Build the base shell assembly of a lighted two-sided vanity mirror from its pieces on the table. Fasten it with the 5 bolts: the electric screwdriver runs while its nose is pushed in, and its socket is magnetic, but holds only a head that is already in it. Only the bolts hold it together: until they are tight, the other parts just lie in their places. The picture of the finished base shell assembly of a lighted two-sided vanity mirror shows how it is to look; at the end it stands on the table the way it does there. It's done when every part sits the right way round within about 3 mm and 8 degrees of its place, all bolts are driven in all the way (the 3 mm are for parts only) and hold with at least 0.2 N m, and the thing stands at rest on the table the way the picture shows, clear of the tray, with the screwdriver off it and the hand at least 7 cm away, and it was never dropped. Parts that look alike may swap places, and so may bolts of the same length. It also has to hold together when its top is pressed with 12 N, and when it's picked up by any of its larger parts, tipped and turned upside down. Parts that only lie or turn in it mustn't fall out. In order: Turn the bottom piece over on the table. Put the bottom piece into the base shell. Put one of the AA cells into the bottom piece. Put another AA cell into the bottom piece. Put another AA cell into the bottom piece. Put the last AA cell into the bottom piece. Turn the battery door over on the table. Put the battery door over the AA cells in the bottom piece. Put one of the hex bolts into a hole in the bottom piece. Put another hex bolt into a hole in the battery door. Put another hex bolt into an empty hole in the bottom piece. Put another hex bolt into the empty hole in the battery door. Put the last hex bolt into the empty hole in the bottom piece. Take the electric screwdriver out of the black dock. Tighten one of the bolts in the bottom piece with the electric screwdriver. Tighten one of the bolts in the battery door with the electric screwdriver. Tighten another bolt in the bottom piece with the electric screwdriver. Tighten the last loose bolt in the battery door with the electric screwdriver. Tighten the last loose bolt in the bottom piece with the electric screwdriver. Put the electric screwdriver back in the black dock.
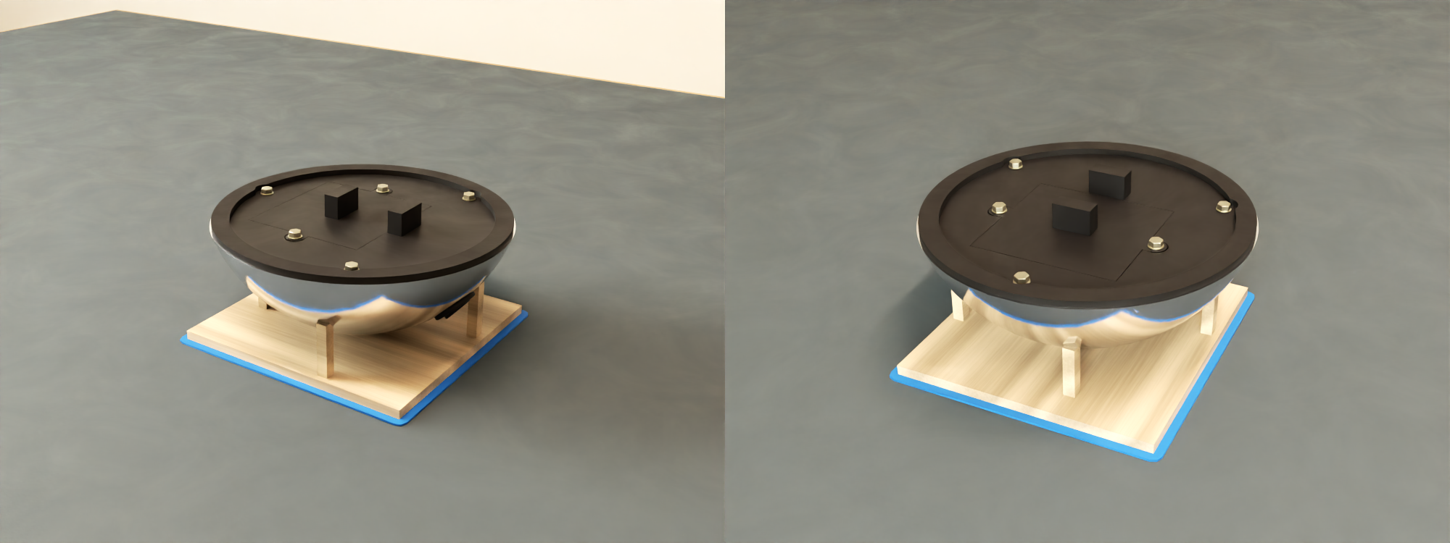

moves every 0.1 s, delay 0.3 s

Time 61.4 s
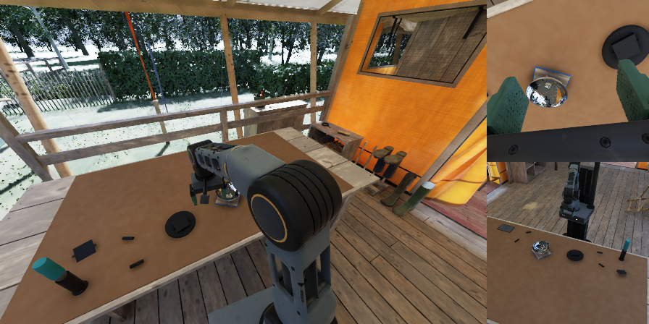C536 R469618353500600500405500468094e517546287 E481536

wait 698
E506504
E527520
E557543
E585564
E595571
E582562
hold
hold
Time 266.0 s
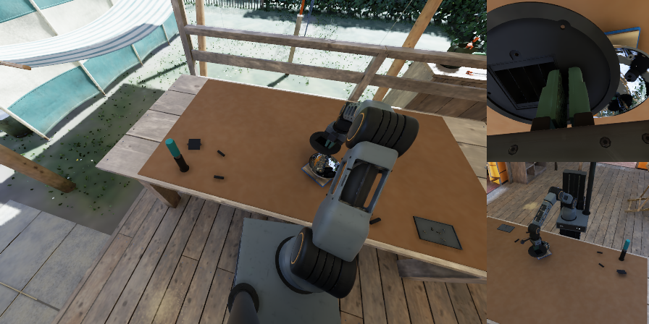C556 R608657380500600500562500421007e575568313 E508556

hold
hold
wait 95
R499500494
R497501486
R495502477
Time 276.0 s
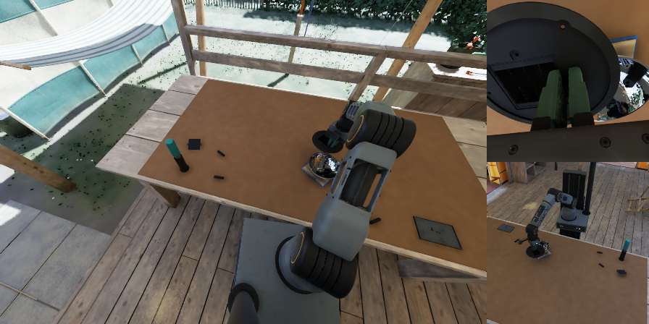C556 R609656381499600500561500421007e575569313 E508556

R494503471
R493503467
R492503466
R492503467500499500500
R493503468
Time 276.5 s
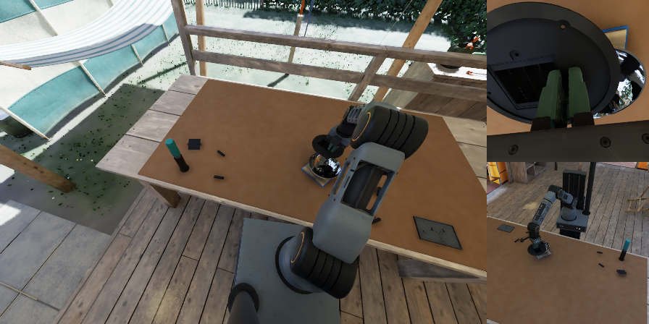C556 R607658371499600500561500421007e574561307 E508556

R495506474
R496511482
R498515491
R500517497
R500514500
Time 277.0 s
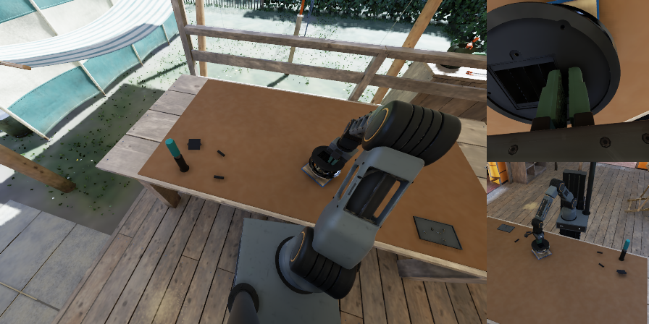C556 R604660355500600500562500421007e572554300 E508556

R500509500
R500504500
R500503500
R500503500
R500503500
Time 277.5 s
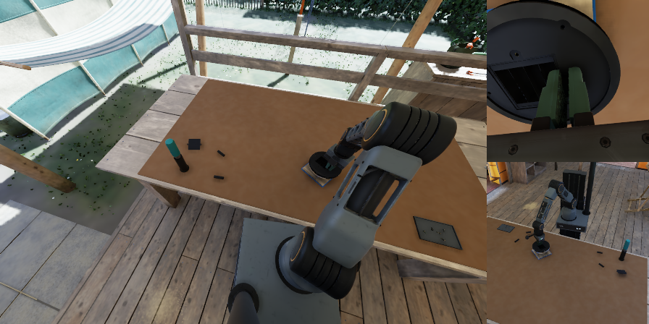C556 R604667354500600500562500421007e574557302 E508556

hold
hold
hold
hold
hold
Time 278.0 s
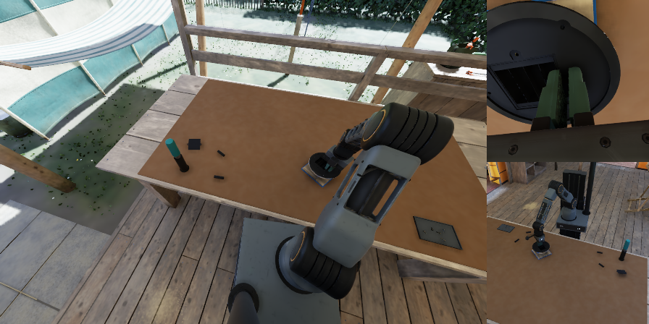C556 R604668354500600500562500421007e574557303 E508556

hold
hold
hold
R500500500
R500501500
R500501500500500500517
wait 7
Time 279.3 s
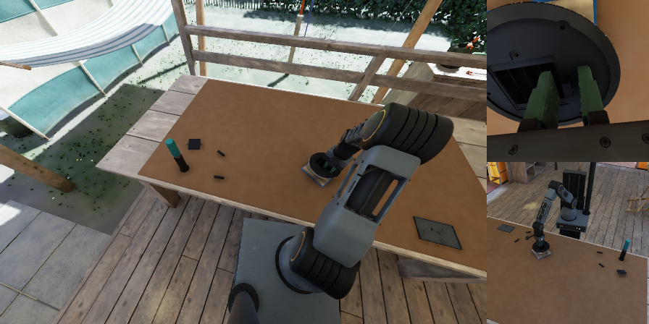C556 R604669354500600500562500421024e574558303 E508556

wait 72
R499497500
R498489500
R491483502500502500500
R478483505500507500500
R464487508500511500500
R454492510500514500500
R449495510500515500500
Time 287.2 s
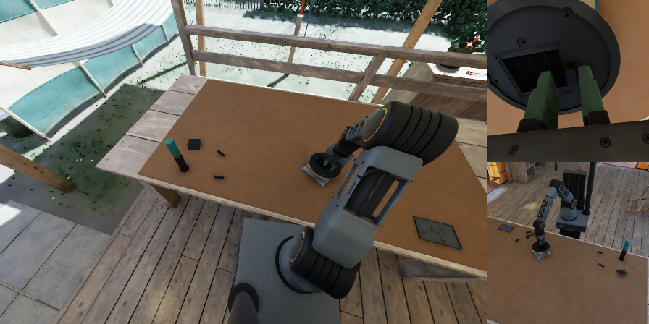C556 R599663355500600500558500419024e570554301 E508556

R448496510500515500500
R448496510500515501500
R449497510500515501500
R449498510500515501500
R449499510500515500500
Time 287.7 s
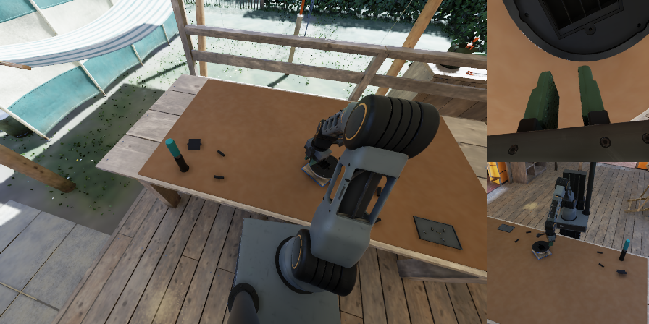C556 R574660360500600500535500406024e558551301 E508556

R448499511500516500500
R448500511500516501500
R448500511500515501500
R448500511500515500500
R448500511500515500500
